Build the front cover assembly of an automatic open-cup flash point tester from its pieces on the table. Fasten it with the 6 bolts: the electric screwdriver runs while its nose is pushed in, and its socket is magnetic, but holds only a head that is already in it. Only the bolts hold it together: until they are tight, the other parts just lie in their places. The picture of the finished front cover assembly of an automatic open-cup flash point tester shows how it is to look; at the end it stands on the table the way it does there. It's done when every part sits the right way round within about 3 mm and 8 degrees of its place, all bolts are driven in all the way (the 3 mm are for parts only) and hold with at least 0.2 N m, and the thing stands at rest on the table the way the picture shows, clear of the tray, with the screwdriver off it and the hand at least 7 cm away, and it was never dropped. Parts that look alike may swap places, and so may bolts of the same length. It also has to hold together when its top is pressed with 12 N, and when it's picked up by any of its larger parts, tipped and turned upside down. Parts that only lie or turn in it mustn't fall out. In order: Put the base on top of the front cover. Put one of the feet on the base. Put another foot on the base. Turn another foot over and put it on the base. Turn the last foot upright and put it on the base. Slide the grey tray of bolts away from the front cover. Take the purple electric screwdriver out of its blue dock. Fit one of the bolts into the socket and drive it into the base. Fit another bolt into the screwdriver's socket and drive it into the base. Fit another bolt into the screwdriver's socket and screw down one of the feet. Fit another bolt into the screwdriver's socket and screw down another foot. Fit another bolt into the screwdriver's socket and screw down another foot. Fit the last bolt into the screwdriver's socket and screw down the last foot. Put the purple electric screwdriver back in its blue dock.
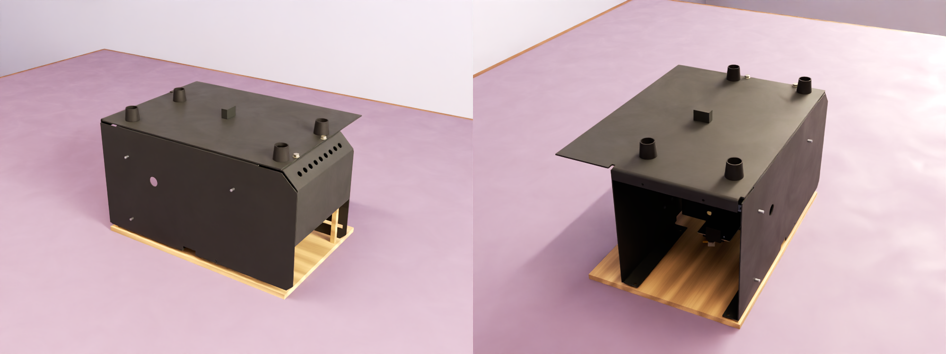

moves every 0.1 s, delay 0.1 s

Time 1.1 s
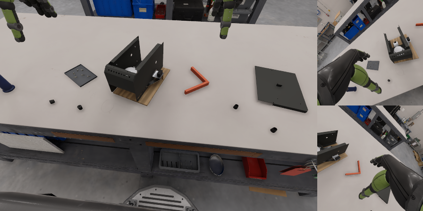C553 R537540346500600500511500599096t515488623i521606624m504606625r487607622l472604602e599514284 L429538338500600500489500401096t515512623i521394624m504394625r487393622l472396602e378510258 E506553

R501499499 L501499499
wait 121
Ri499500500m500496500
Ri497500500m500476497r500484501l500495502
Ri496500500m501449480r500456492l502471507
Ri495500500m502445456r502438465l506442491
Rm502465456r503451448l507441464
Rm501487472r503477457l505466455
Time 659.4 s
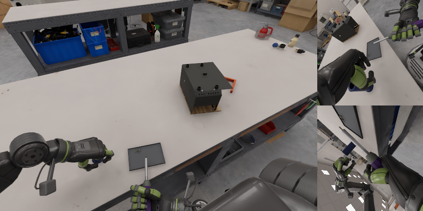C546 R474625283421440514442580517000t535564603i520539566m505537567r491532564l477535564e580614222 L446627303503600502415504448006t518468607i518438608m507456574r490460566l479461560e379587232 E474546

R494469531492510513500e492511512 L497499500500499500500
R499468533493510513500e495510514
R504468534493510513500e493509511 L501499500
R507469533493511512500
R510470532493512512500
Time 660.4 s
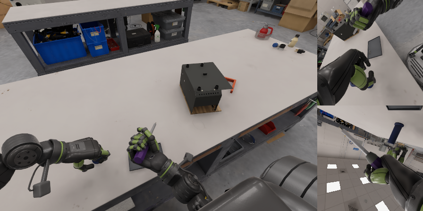C546 R484590321471423556419551529000t535564603i520539566m505537567r491532564l477535564e566623229 L445627302503600502415504447006t518468607i518438608m507456574r490460566l479461560e378587231 E474546

R522471535494511511500l500506482
R523472535493511511500l500505481
R525473536493511511500
R528475535493511511500
R529479534493511511500l501506482
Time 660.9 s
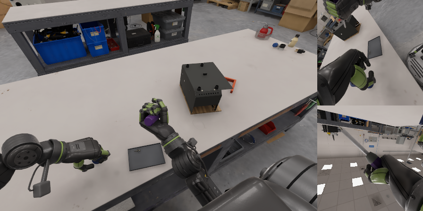C546 R499576341500427568417538540000t535564603i520539566m505537567r491532564l477535564e562629243 L445627302503600502415504447006t518468607i518438608m507456574r490460566l479461560e378587231 E474546

R529482532491510511500l501505481
R528484530489510510500l501506482
R529486528487509510500i500508491l500505481e504501541
R530488528487509510500l501506482
R532489527487509510500l500505481
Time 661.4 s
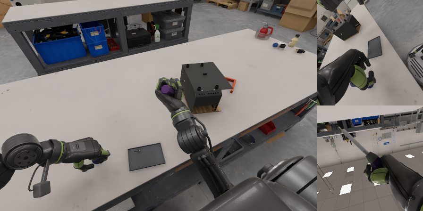C546 R514569356524443578418531548000t535564603i520539566m505537567r491532564l477535564e561630258 L445627302503600502415504447006t518468607i518438608m507456574r490460566l479461560e378586230 E474546

R532491526487509510500l501506482
R533493527487509510500l501505481
R534495527487509511500l501506482
R536497526487509511500l501505481
R537497525487508510500
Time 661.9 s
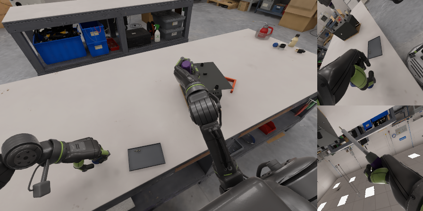C546 R533567372547469583421527555000t535564603i520539566m505537567r491532564l477535564e560628278 L445627302503600502415504447006t518468607i518438608m507456574r490460566l479461560e378586230 E474546

R537495525486508510500l501504482
R536494525486509511500
R535494526487509511500
R531495527488508510500
R521497527491506507500
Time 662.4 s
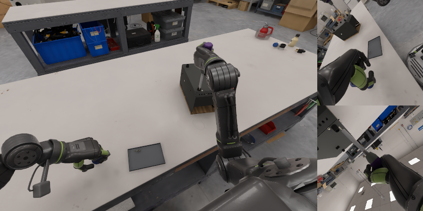C546 R553567387563500578425527561000t535564603i520539566m505537567r491532564l477535564e559620297 L445627302503600502415504447006t518468607i518438608m507456574r490460566l479461560e378586230 E474546

R510501524495504504500i501508491e492488518
R502507514498502502500
R498510505499500501500
R498507500
hold
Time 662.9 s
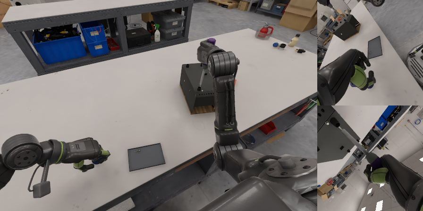C546 R558571396566509574427527562000t535564603i520539566m505537567r491532564l477535564e557616304 L445627302503600502415504447006t518468607i518438608m507456574r490460566l479461560e378586230 E474546

hold
hold
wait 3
Rr498510488
R500498499499500501500
hold
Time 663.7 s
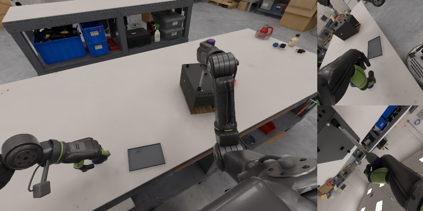C546 R557571396566509574426527562000t535564603i520539566m505537567r491532564l477535564e557616304 L445627302503600502415504447006t518468607i518438608m507456574r490460566l479461560e378586230 E474546

hold
hold
hold
hold
hold
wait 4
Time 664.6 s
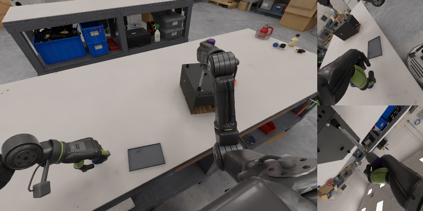C546 R557571396566510574426527562000t535564603i520539566m505537567r491532564l477535564e557616304 L445627302503600502415504447006t518468607i518438608m507456574r490460566l479461560e378586230 E474546

hold
Rl502504482
hold
hold
Rl501506482
Rl500505481
Rm499509490l500506482
Rr499510488l500505481
Rl501506482
Rl501505481
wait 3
Rl501506482
Rl500505481
Rl501506482
Rl501504482
hold
hold
Rm500509490
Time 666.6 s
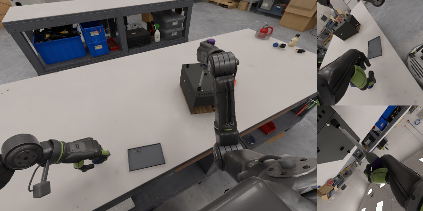C546 R557571396566510574426527562000t535564603i520539566m505537567r491532564l477535564e557616304 L445627302503600502415504447006t518468607i518438608m507456574r490460566l479461560e378586230 E474546

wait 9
Rl502504482
hold
hold
Rl501504482
Rl500505481
Rl500506482
Rl500505481
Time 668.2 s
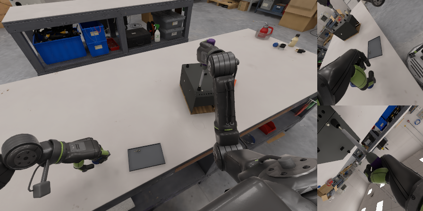C546 R557571396566510574426527562000t535564603i520539566m506537567r491532564l477535564e557616304 L445627302503600502415504447006t518468607i518438608m507456574r490460566l479461560e378586230 E474546

Rl501506482
R500499499l501505481
R501501500l501506482
R501503500l500505481
R500503499l501506482
R500503498l500505481
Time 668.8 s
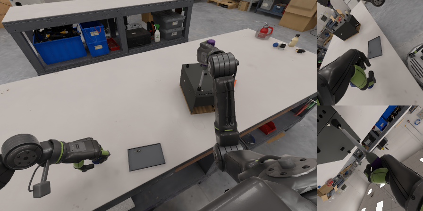C546 R558572396566510574426527562000t535564603i520539566m506537567r491532564l477535564e557616303 L445627302503600502415504447006t518468607i518438608m507456574r490460566l479461560e378586230 E474546

R499503498l501506482
R499502498l500505481
R500501499l501506482
Rl500505481
R500500499l501506482
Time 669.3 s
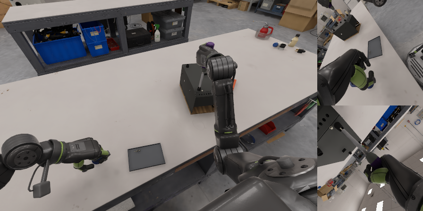C546 R558574396566510574426527562000t535564603i520539566m506537567r491532564l477535564e557617302 L445627302503600502415504447006t518468607i518438608m507456574r490460566l479461560e378586230 E474546

R500500498l501505481
R500500498l501506482
R500498499l500505481
R500498499l501506482
Rl501504482
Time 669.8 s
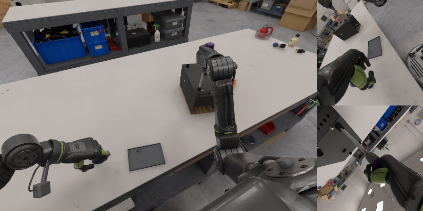C546 R558575396566510574426527562000t535564603i520539566m506537567r491532564l477535564e558617302 L445627302503600502415504447006t518468607i518438608m507456574r490460566l479461560e378586230 E474546

hold
Rr498510488
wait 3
Rl502504482
hold
hold
Rl501504482
Rl500506481
Rl500506482
R500498499l500506481
R500499500l500506482
R500500499l500506481
Rl501506482
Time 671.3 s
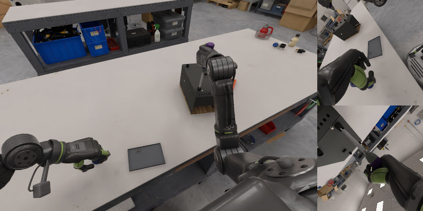C546 R558575396566510574426527562000t535564603i520539566m505537567r491532564l476535564e558617302 L445627302503600502415504447006t518468607i518438608m507456574r490460566l479461560e378586230 E474546

Rl500506481
Rl501506482
R500500498l500505481
R500499499l501506482
R501498500l500505481
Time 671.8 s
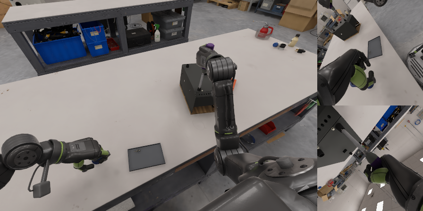C546 R558575396566510574426527562000t535564603i520539566m505537567r491532564l477535564e558618301 L445627302503600502415504447006t518468607i518438608m507456574r490460566l479461560e378586230 E474546

R501499499l501506482
R500500499r499511488l501505481
Rl501506482
R498498498l501505481
R499499498l501506482
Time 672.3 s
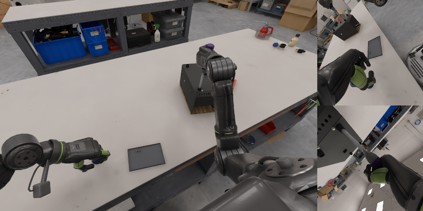C546 R558576396566510574426527562000t535564603i520539566m506537567r491532564l477535564e558618301 L445627302503600502415504447006t518468607i518438608m507456574r490460566l479461560e378586230 E474546

R500500498l500505481
Rl501506482
R501498498l501505481
R501499498l501504482
R500500499
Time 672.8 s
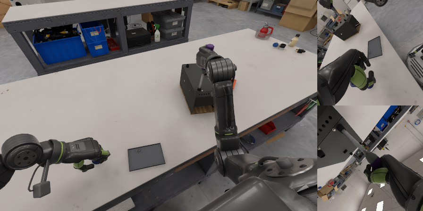C546 R558576396566510574426527562000t535564603i520539566m506537567r491532564l477535564e558618300 L445627302503600502415504447006t518468607i518438608m507456574r490460566l479461560e378586230 E474546

Rl500505481
R499499500l501506482
Rl501505481
R500500500l501506482
R500499499l500505481
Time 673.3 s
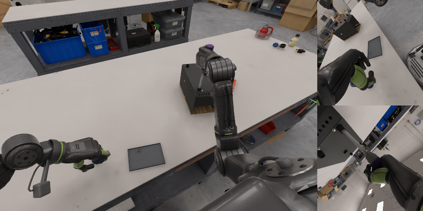C546 R558576397566510574426527562000t535564603i520539566m505537567r491532564l477535564e558618301 L445627302503600502415504447006t518468607i518438608m507456574r490460566l479461560e378586230 E474546

R500498497l501506482
R499499497l501505481
hold
R501499499r498510488l501505482
R502498500l501504482
hold
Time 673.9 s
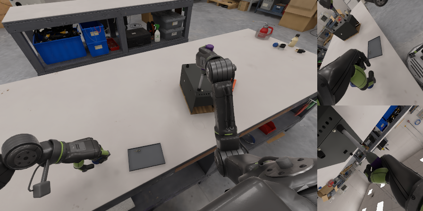C546 R558576396566510574426527562000t535564603i520539566m505537567r491532564l477535564e558618301 L445627302503600502415504447006t518468607i518438608m507456574r490460566l479461560e378586230 E474546

R501499499
hold
R499499499
hold
hold
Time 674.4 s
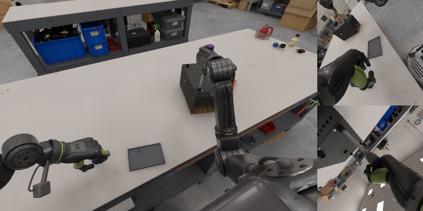C546 R558576396566510574426527562000t535564603i520539566m505537567r491532564l477535564e558618301 L445627302503600502415504447006t518468607i518438608m507456574r490460566l479461560e378586230 E474546

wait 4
Re592461503
hold
hold
Rl502504482
Rr499510488
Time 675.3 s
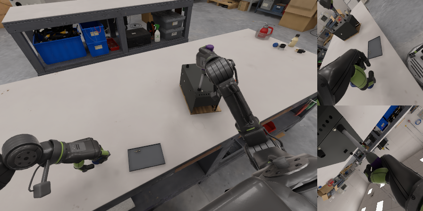C546 R558577396566510574426527562000t535564603i520539566m505537567r491532564l477535564e580608302 L445627302503600502415504447006t518468607i518438608m507456574r490460566l479461560e378587230 E474546

R497499501l500506481
R498499502m499509491l501506482
R500498500501500500500l500505481
R501498498l501506482
R502498496l500505481
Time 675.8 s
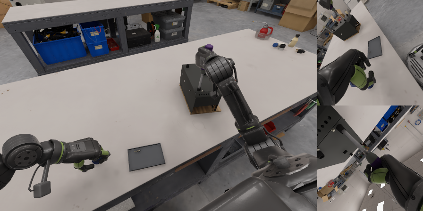C546 R557577397566511574426527562000t535564603i520539566m505537567r491532564l477535564e581608302 L445627302503600502415504447006t518468607i518438608m507456574r490460566l479461560e378587230 E474546

R503499496l501506482
R503499497l500505481
R502499499
R500499500m500509490l501505481
R498500500l502504482
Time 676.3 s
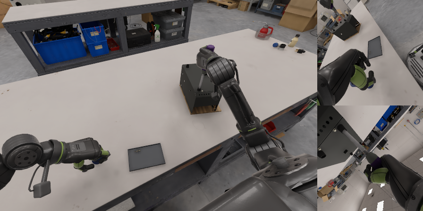C546 R558577396566511574426526562000t535564603i520539566m505537567r491532564l476535564e581608301 L445627302503600502415504447006t518468607i518438608m507456574r490460566l479461560e378587230 E474546

R496500500
R497500499
hold
R500500499l500506480
R502500500l500506482
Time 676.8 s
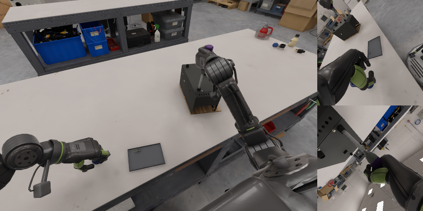C546 R557577397566510574426527562000t535564603i520539566m505537567r491532564l477535564e581608302 L445627302503600502415504447006t518468607i518438608m507456574r490460566l479461560e378587230 E474546

R503499500l500506481
R503499500l501506482
R502499500l500506481
R500499499l501506482
R498499497l500506481
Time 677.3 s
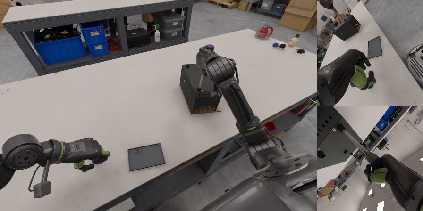C546 R558577397566511574426527562000t535564603i520539566m505537567r491532564l477535564e581608302 L445627302503600502415504447006t518468607i518438608m507456574r490460566l479461560e378587230 E474546

R498499496l501506482
R498499496l500506481
R499500497l501506482
R500500499m499508490l500506481
R500500502l501506482
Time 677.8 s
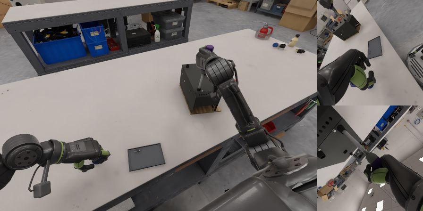C546 R558577396566510574426526562000t535564603i520539566m505537567r491532564l477535564e581608301 L445627302503600502415504447006t518468607i518438608m507456574r490460566l479461560e378587230 E474546

R500499503l500506481
R500499502l501506482
Rl500506481
R501499498l501506482
R501499497l500506481
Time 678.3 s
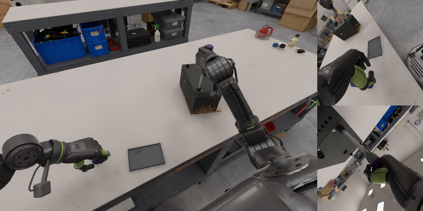C546 R558577397566511574426527562000t535564603i520539566m505537567r491532564l477535564e581608302 L445627302503600502415504447006t518468607i518438608m507456574r490460566l479461560e378587230 E474546

Rl501506482
Rm500509490l500506481
Rl501506482
Rl500506481
Rl501506482e537470503
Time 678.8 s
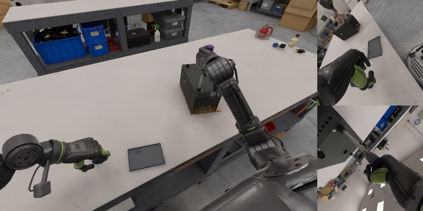C546 R558577397566511574426527562000t535564603i520539566m505537567r491532564l477535564e581608302 L445627302503600502415504447006t518468607i518438608m507456574r490460566l479461560e378587230 E474546

Rl500506481
Rl501506482
Rl500506481
R499501499l501506482
R499502499l500506481
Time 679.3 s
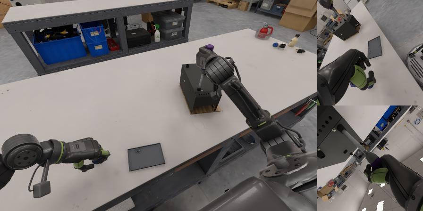C546 R558577397566510574426527562000t535564603i520539566m505537567r491532564l477535564e590600303 L445627302503600502415504447006t518468607i518438608m507456574r490460566l479461560e378587230 E474546

R500503500l501506482
Rl500506481
R500502500l501506482
R500503500l500506481
Rl501506482
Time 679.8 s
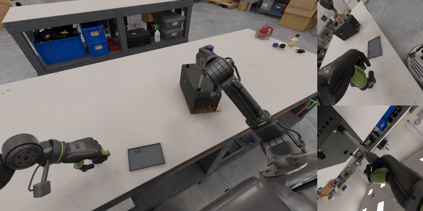C546 R558577397566511574426526562000t535564603i520539566m505537567r491532564l477535564e590600303 L445627302503600502415504447006t518468607i518438608m507456574r490460566l479461560e378587231 E474546

R501503500l500506481
Rl501506482
R500503499l500506481
Rl501506482
R500503500l500506481
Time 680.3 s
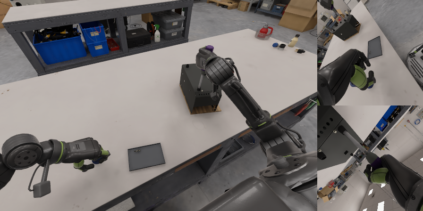C546 R558578397566511574426526562000t535564603i520539566m505537567r491532564l477535564e590600302 L445627302503600502415504447006t518468607i518438608m507456574r490460566l479461560e378587231 E474546

R500503500l501506482
R500504500l500506481
Ri500507490l501506482
Rl500506481
Rl501506482
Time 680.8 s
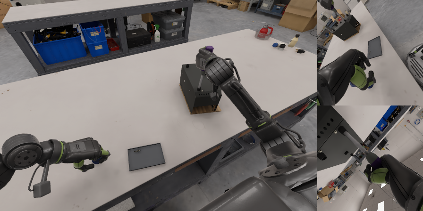C546 R558578397566511574426526562000t535564603i520539566m505537567r491532564l477535564e590601302 L445627302503600502415504447006t518468607i518438608m507456574r490460566l479461560e378587231 E474546

Rl500506481
Rl501506482
R500504499l500506481
Rl501506482
R500503500l500506481
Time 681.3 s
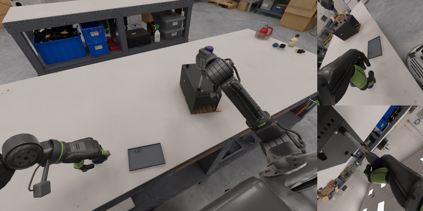C546 R558578397566511574426526562000t535564603i520539566m505537567r491532564l476535564e590601302 L445627302503600502415504447006t518468607i518438608m507456574r490460566l479461560e378587231 E474546

Ri501508491l501506482
Rr498510488l500506481
Rl501506482
R500504500l500506481
Rl501506482
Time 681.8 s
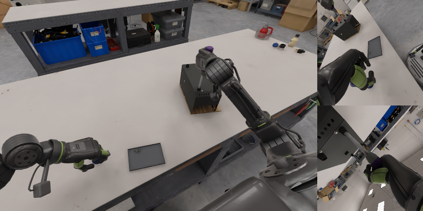C546 R558579397566511574426526562000t535564603i520539566m505537567r490532564l477535564e590601302 L445627302503600502415504447006t518468607i518438608m507456574r490460566l479461560e378587231 E474546

Rl500506481
Rl501506482
Rl500506481
Rl501506482
Rl501506481
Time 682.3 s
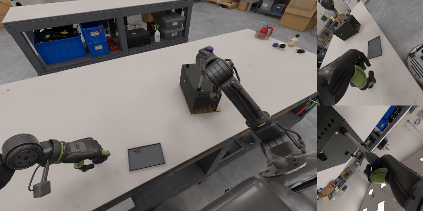C546 R558579397566511574426526562000t535564603i520539566m505537567r490532564l476535564e590601302 L445627302503600502415504447006t518468607i518438608m507456574r490460566l479461560e378587231 E474546

R500504499l501506482
Rr499510488l500506480
Rl501506482
Rl500506481
Rl501506482
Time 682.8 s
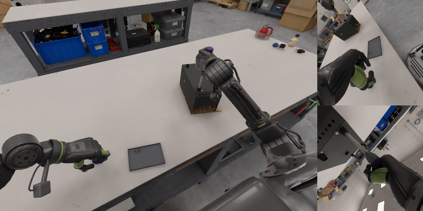C546 R558579397566511574426526562000t535564603i520539566m505537567r491532564l477535564e590601302 L445627302503600502415504447006t518468607i518438608m507456574r490460566l479461560e378587231 E474546

R500504500l500506481
Rl501506482
Rl500506481
Rl501506482
Rl501506480
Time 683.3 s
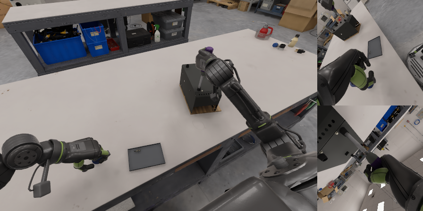C546 R558579397566511574426526562000t535564603i520539567m505537567r491532564l476535564e590601302 L445627302503600502415504447006t518468607i518438608m507456574r490460566l479461560e378587231 E474546

Rl501506482
Rl500506480
Rl501506482
Rl500506480
Rl501506482e524474501
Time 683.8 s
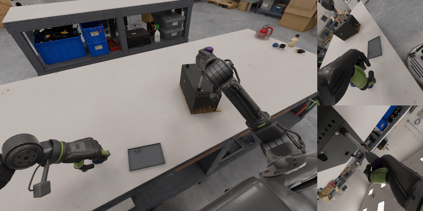C546 R558579397566511574426526562000t535564603i520539567m505537567r491532564l477535564e590601302 L445627302503600502415504447006t518468607i518438608m507456574r490460566l479461560e378587231 E474546

Rl500506481
Rl501506482
Rr499510487l500506480
Rl501506482
Rl500506481
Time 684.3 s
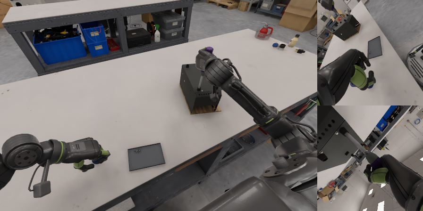C546 R558579397566511574426526562000t535564603i520539566m505537567r491532564l476535564e596594303 L445627302503600502415504447006t518468607i518438608m507456574r490460566l479461560e378587231 E474546

Rl501506482
Rl500506481
Rl501506482
Rl500506481
Rl501506482
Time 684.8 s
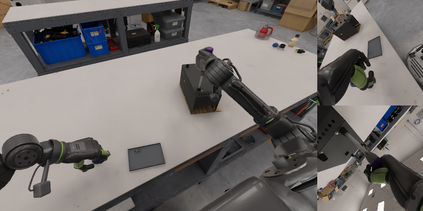C546 R558579397566511574426526562000t535564603i520539566m505537567r491532564l477535564e596594303 L445627302503600502415504447006t518468607i518438608m507456574r490460566l479461560e378587231 E474546

Rl500506480
Rl501506482
Rl500506481
Rl501506482
Rl500506480
